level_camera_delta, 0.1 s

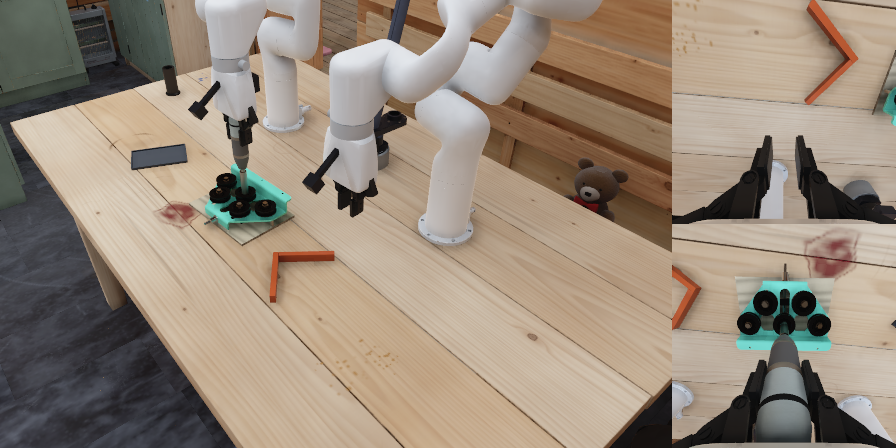R -214 601 1097, 0 100 0, -71 0 71, 36. L 28 620 864, 0 100 0, -69 0 72, 24. Camera 810, 0 62 79, 100 0 0

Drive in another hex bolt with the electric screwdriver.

R500506502500502500464
